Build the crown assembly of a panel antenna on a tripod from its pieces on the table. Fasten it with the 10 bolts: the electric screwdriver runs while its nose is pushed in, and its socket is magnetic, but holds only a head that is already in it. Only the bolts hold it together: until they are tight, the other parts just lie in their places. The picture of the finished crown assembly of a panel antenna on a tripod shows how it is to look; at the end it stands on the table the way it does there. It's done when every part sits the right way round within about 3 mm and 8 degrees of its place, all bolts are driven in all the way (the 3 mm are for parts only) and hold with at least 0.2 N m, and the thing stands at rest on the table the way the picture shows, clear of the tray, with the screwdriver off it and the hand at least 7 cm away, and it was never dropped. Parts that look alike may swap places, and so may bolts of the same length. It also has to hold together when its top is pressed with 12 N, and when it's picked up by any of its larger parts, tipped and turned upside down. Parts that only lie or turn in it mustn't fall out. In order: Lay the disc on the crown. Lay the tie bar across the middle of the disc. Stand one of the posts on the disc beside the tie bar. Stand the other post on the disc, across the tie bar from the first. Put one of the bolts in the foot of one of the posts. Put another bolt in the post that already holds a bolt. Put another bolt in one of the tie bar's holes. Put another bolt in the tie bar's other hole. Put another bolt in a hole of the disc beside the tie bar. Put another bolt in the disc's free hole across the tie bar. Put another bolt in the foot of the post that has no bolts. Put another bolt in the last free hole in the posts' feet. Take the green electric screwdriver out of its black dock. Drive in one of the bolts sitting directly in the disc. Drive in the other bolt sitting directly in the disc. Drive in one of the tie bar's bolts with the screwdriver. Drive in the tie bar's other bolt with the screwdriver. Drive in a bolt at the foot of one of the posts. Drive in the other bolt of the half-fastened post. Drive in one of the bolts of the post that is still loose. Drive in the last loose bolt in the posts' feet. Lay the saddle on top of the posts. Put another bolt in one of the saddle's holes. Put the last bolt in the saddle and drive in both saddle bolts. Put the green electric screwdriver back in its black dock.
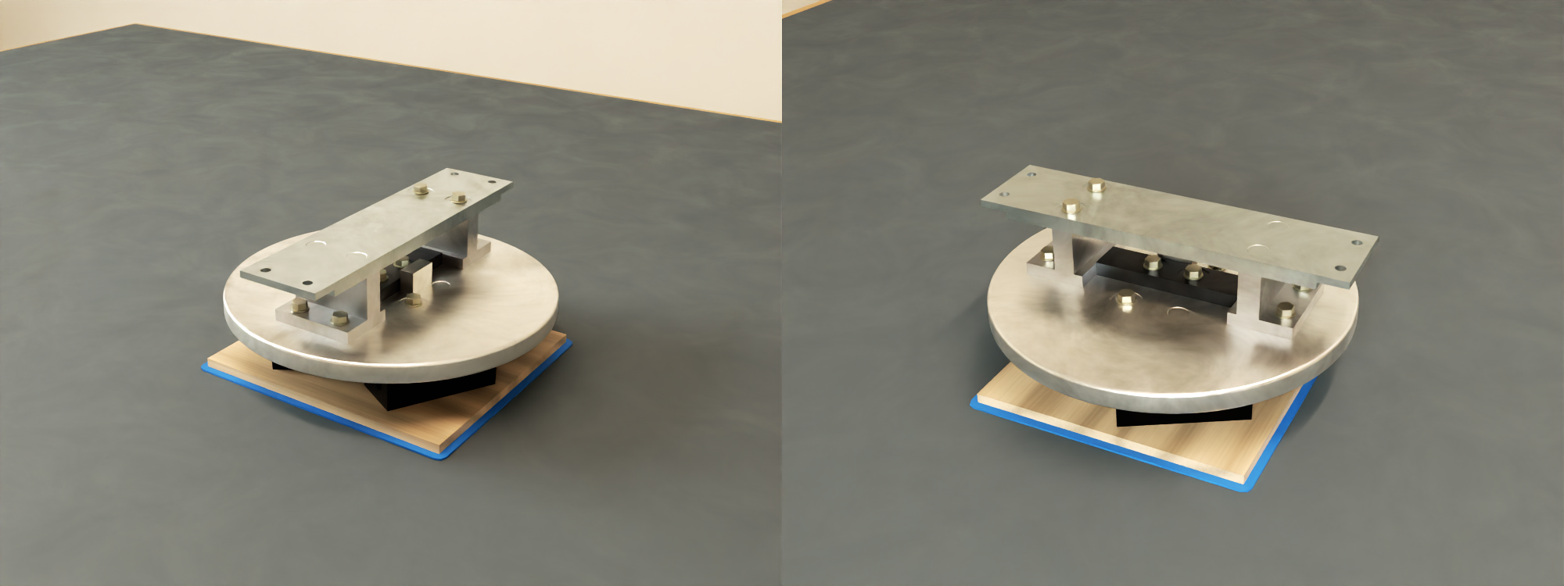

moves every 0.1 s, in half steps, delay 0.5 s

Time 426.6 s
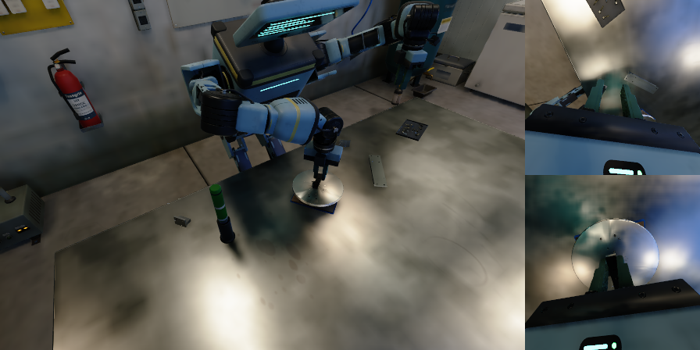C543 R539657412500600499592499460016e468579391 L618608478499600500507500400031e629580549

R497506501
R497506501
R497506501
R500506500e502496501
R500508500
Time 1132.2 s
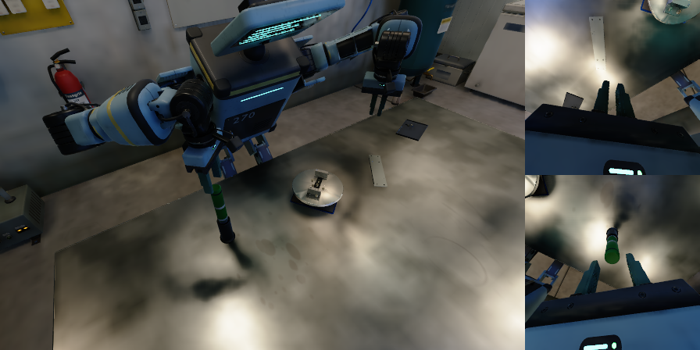C543 R461613364499600500479500402048e387577375 L587613443506599510409501542013e611566507

L512496511
L505500504500500500500
L500502500
hold
hold
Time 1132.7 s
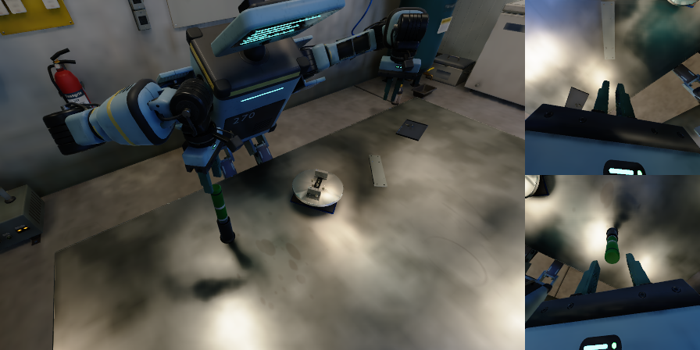C543 R461613364499600500478500402048e387577375 L601608456500600501409500542013e613577528

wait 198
R500502500
R500506500
R500512500
R502524501
R500534503
R500542500
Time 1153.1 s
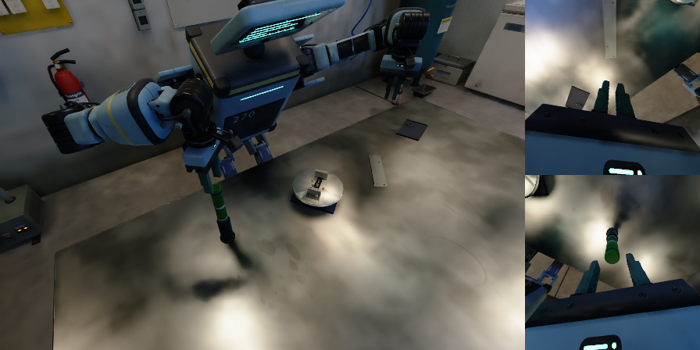C543 R461613364499600500479500402048e387576375 L602608457500600500409500542013e613579529

R500546500
R500550500
R500550500
R500544500
R502534501
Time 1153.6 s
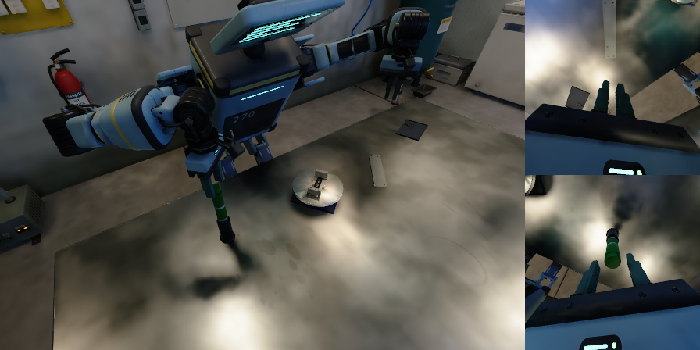C543 R461617364499600500479500402048e386578375 L602608457500600500409500542013e613579529

R500524500
R501514498
hold
hold
R500500500500500500460
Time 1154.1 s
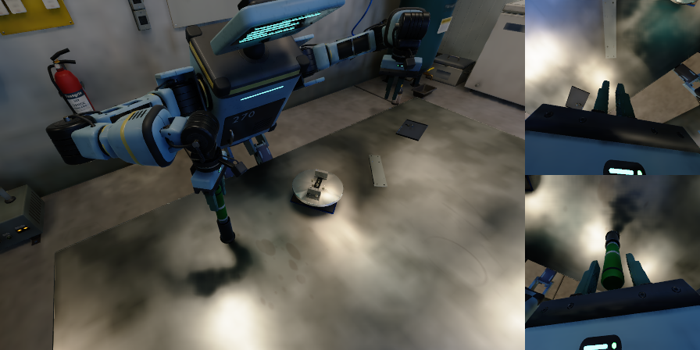C543 R461631364499600500478500402048e385583374 L602608457500600500409500542013e613579529

R500500500500500500460
R500500500500500500461
hold
hold
hold
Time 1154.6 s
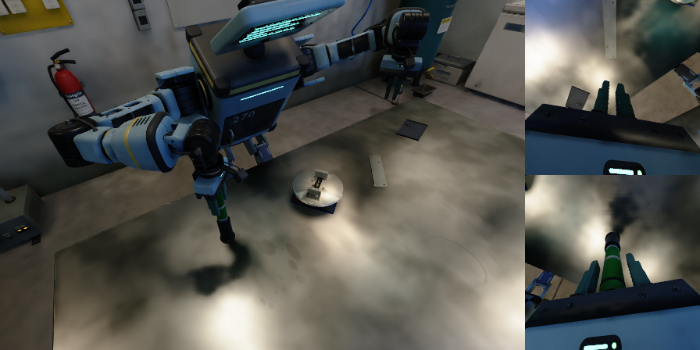C543 R462634364499600500479500402048e385585374 L602608457500600500409500542013e613579529

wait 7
R500498500
R500494500
R499484502
R500468503e500482503
R500456503
R502444501
R500438500
R500438500
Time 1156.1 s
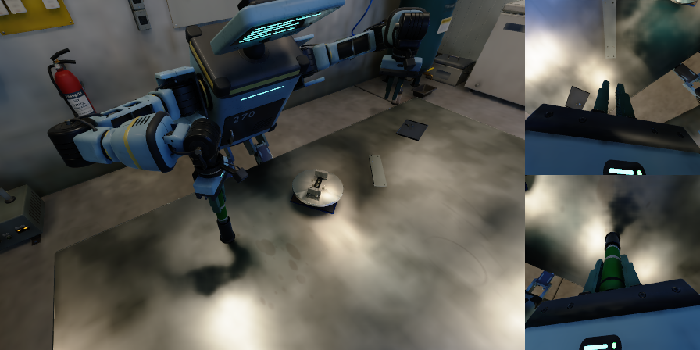C543 R462634364499600500479500402030e385585374 L602608457500600500409500542013e613579529

R504438501
R517444507
R534450515e533466492
R551460522
R566466531
